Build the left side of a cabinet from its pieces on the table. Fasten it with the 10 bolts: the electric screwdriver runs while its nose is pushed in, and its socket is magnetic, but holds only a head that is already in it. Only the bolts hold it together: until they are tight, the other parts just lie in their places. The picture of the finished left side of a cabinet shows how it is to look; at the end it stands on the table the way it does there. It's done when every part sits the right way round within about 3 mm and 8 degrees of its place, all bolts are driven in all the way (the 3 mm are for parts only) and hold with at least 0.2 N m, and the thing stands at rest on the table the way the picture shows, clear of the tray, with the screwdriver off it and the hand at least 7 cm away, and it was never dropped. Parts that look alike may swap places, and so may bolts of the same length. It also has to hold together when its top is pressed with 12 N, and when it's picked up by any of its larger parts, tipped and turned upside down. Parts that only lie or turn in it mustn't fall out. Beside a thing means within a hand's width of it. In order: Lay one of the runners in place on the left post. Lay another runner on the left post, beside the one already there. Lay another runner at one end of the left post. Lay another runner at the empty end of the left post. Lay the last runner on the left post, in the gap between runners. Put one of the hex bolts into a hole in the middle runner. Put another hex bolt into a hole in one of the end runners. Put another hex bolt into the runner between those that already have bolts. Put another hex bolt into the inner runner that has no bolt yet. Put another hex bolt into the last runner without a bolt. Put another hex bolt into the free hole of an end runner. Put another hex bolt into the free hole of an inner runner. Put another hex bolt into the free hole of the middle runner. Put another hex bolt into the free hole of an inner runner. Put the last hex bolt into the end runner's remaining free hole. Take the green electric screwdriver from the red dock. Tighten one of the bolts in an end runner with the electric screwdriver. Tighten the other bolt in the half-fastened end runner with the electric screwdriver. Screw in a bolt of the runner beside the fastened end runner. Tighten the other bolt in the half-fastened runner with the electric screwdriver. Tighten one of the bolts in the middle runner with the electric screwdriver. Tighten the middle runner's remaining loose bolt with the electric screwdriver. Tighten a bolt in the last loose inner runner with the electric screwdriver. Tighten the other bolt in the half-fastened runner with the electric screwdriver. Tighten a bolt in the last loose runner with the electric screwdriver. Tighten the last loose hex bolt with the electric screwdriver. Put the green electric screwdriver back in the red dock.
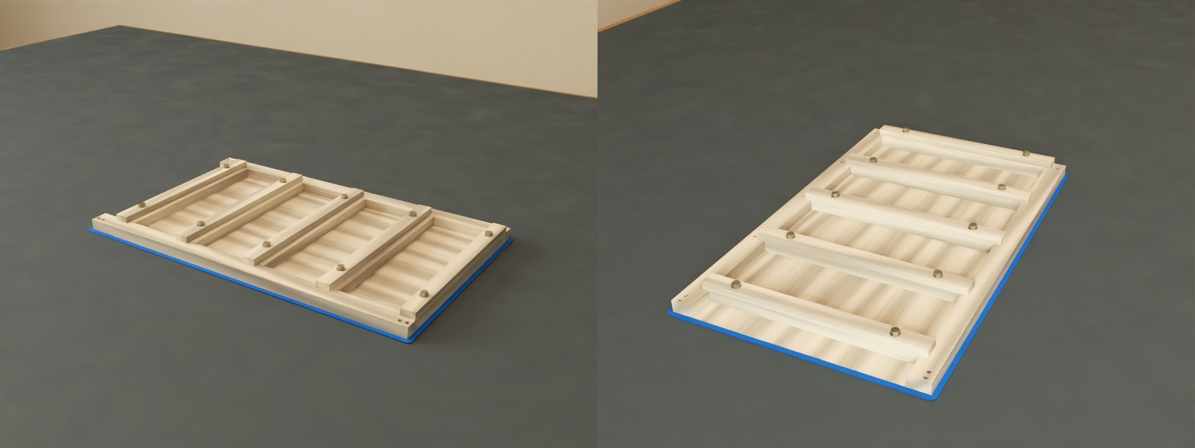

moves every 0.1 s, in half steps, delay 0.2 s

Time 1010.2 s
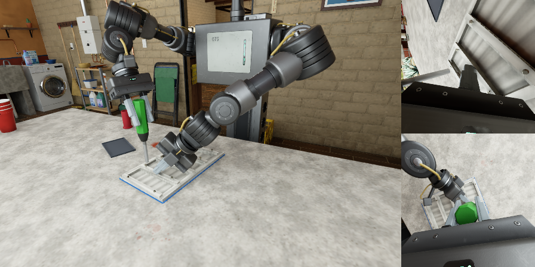C523 R460550389531590469429500429031e434478474 L462591391432571519568571481000e564508389

hold
hold
hold
hold
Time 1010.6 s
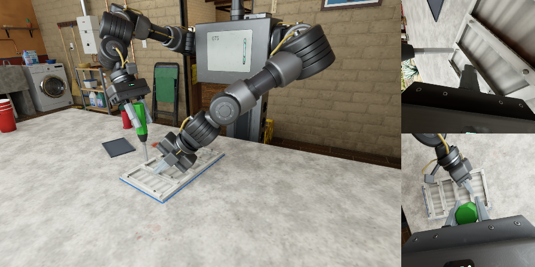C523 R458555398536590473440500420031e427479479 L462591391432571519568571481000e564508389

hold
hold
hold
hold
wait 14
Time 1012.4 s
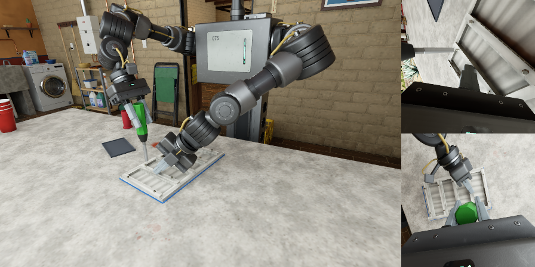C523 R458555398536590474440501420031e427479479 L462591391432571519568571481000e564508389

hold
hold
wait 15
R497500500
R494508500
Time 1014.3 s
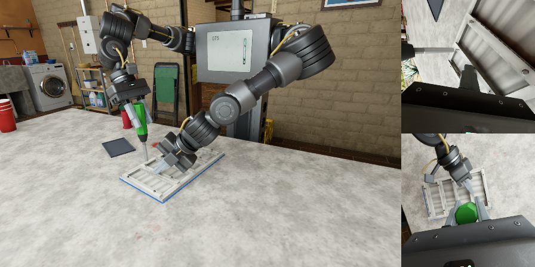C523 R458555398536590474440501420031e427479479 L462591391432571519568571481000e564508389

R492516500499500501500
R492518500
R494516500
R497516500
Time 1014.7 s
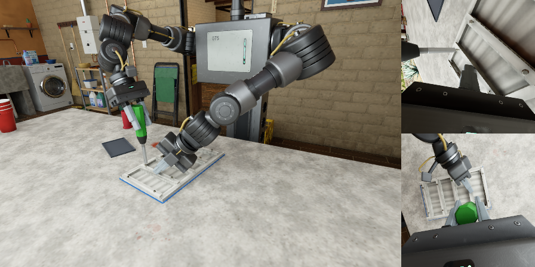C523 R457557398535590473440500420031e426480479 L462591391432571519568571481000e564508389

R499518499
hold
hold
R503510497
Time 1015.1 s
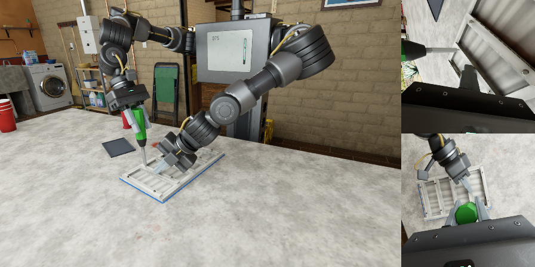C523 R456559398535590473440500420031e426482479 L462591391431571518568571481000e564508389

R506512497
hold
hold
R500512500
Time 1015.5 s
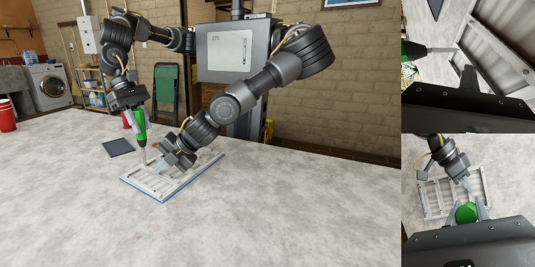C523 R456559398534590473439499420031e426482479 L462591391431571518568571481000e564508389

hold
R497512500
hold
hold
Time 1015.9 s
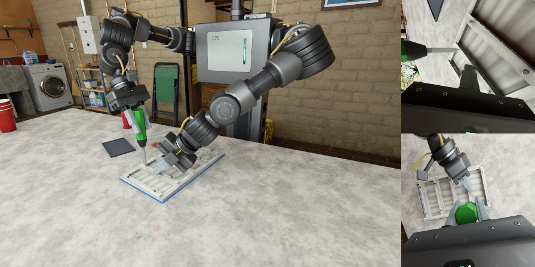C523 R456559398535590473440499420031e426482479 L462591391431571518568571481000e564508389

hold
hold
hold
R501514499
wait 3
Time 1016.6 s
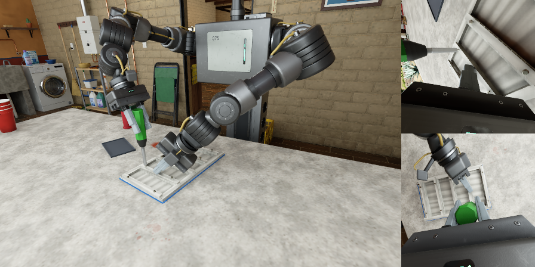C523 R456559398535590473440499420031e426482479 L462591391431571518568571481000e564508389

hold
hold
R499516499
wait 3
R500518500
hold
L500510500501500499500
hold
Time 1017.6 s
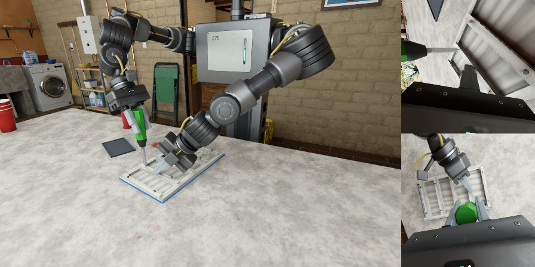C523 R456559398535590473440500420031e426482479 L462591391431571518568571481000e564508389

hold
R500518497
hold
R500520497
hold
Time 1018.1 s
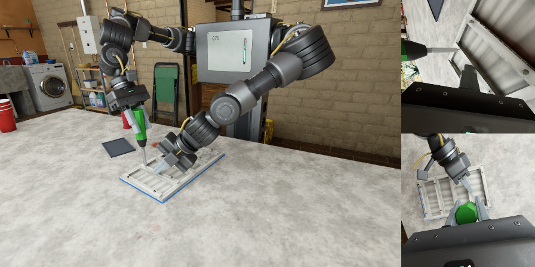C523 R456559398535590473440500420031e426482479 L462591391431570518568571481000e564508389

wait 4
R499520499
R499522499
hold
hold
hold
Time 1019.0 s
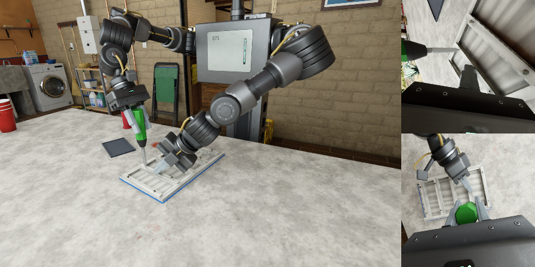C523 R456559398535590473440500420031e426482479 L462591391431570518568571481000e564508389

hold
R499524499
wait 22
R499522496
R497516494
R497510494
R500508494
R504508496
R507510499
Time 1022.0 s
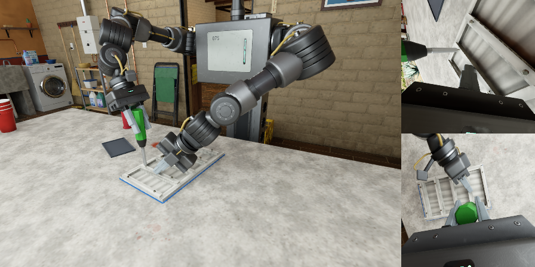C523 R456559398535590474440500420031e427482478 L462591391431570518568571482000e564508389

R504510501
R503510503
R499510504
R497510503
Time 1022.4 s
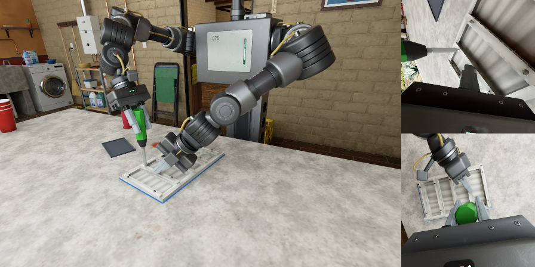C523 R457559398534590473439499420031e427482478 L462591391431570518568571482000e564508389

R494510500
hold
R494510497
R497510494
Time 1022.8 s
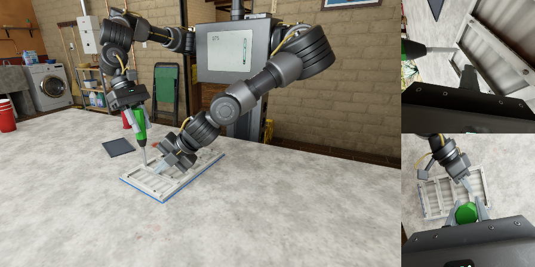C523 R456559398535589472440499420031e425482479 L462591391431570518568571482000e564508389

R500512494
hold
R501512499
R500512500
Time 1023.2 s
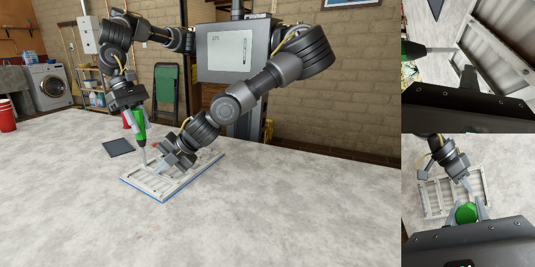C523 R456559398535590474440500420031e426482478 L462591391431570518568571482000e564508389

R500512500499500499500
hold
hold
R500514500
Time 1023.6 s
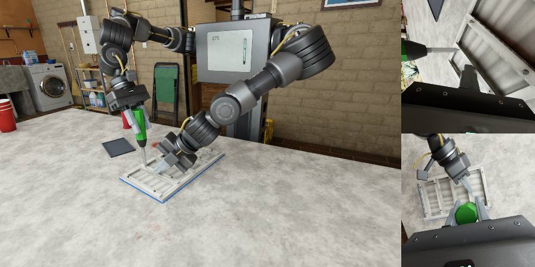C523 R456559398535590473439500420031e426482479 L462591391431570518568571482000e564508389

hold
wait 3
R501516499
hold
hold
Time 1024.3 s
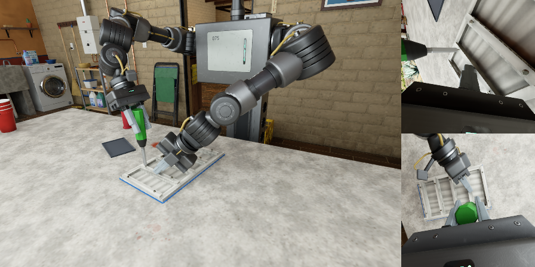C523 R456559398535590473439499420031e426482479 L462591391431570518568571481000e564508389

hold
hold
R499518499
hold
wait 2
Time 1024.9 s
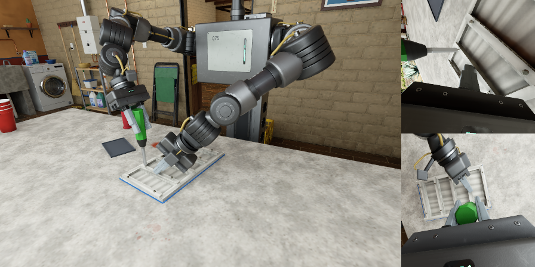C523 R456559398535590473439500420031e426482479 L462591391431570518568571481000e564508389

R500520497
hold
R501520499
hold
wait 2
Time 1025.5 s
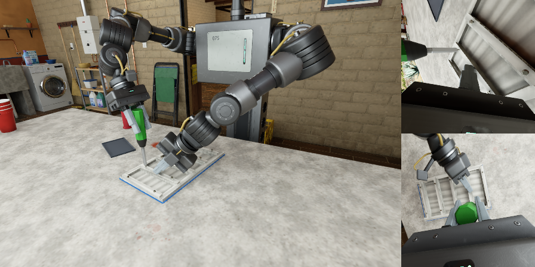C523 R456559398535590473440500420031e426482479 L462591391431570518568571481000e564508389

hold
hold
R500522500
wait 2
R500522497
hold
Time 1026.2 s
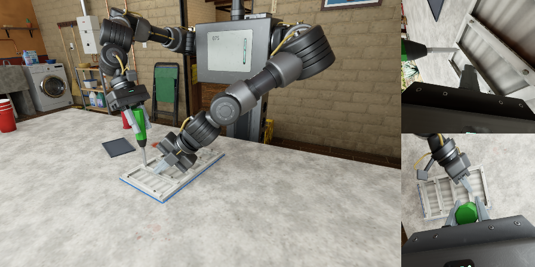C523 R456559398535590473439499420031e426482479 L462591391431570518568571481000e564508389

hold
hold
R500524497
hold
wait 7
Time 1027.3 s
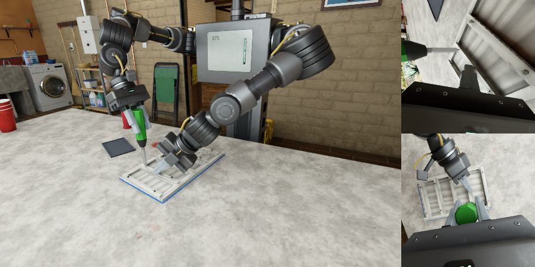C523 R456559398535590473439500420031e426482479 L462591391431570518568571481000e564508389

hold
hold
hold
hold
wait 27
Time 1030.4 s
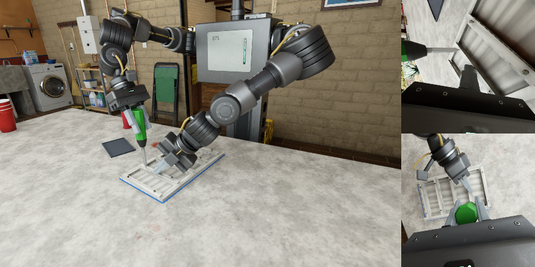C523 R456559398535590473439500420031e426482479 L462591391431570518568571481000e564508389

hold
hold
hold
hold
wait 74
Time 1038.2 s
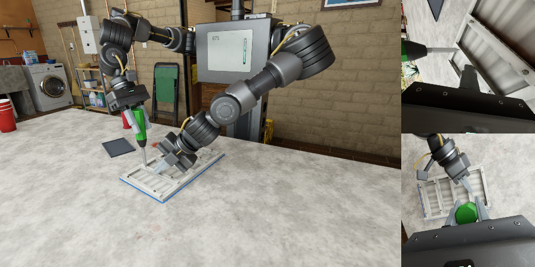C523 R456559398535590473440500420031e426482479 L462591391431570518568571481000e564508389

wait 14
R500516500
R501508499
R500502497
R500498497
hold
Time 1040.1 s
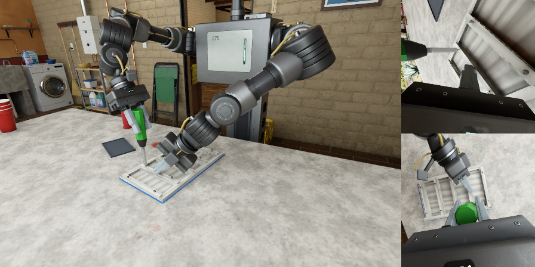C523 R456559398535590473439500420031e426482479 L462591391431570518568571482000e564508389

R503504497
hold
hold
R501504499
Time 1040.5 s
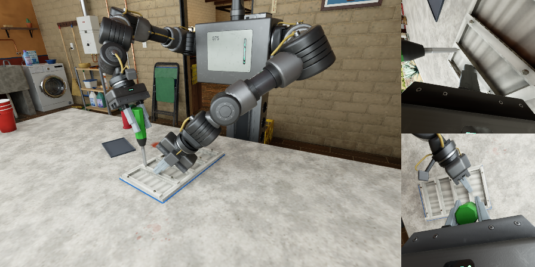C523 R456558398535590473439500420031e426482479 L462591391431570518568571482000e564508389

hold
hold
hold
hold
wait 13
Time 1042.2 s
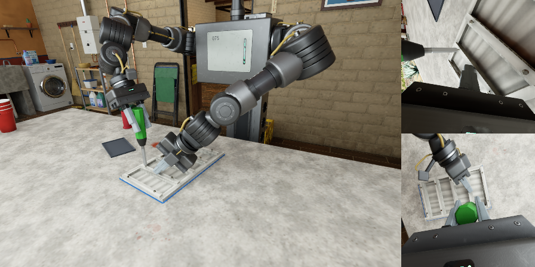C523 R456558398535590473439500420031e426482479 L462591391431570518568571482000e564508389

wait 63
R500504497
R499502499
R499500499
R499498499
R499494499
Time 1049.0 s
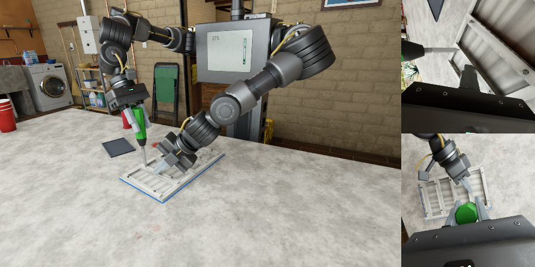C523 R456558398535590473440500420031e426482479 L462591391431570518568571482000e564508389

R500490500
R500486500
R500484500
R499486499
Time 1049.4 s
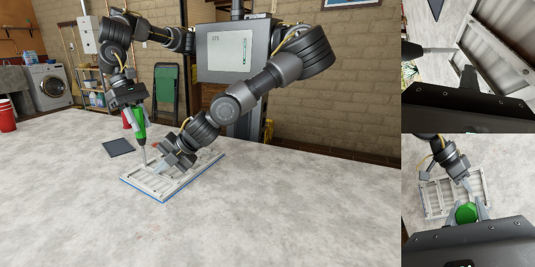C523 R456557398535589473440500420031e426481479 L462591391431570519568571482000e564508389

R499488499
hold
hold
hold
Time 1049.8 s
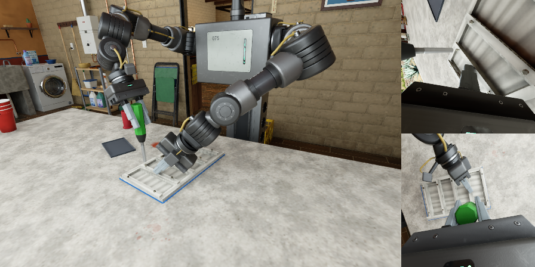C523 R456555398535589473440500420031e426480480 L462591391431570519568571482000e564508389

hold
hold
hold
hold
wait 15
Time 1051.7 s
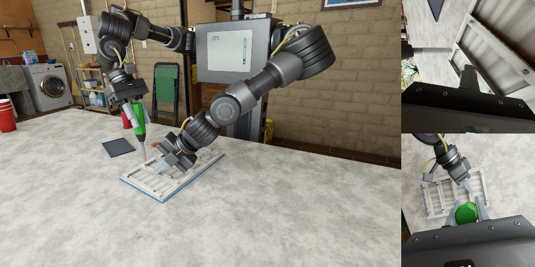C523 R456554398535589473440500420031e426480480 L462591391431570519568571482000e564508389

hold
hold
hold
hold
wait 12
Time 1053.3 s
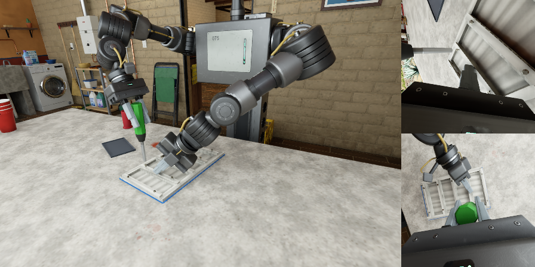C523 R456554398535589473440500420031e426480480 L462591391431570519568571482000e564508389

hold
hold
hold
hold
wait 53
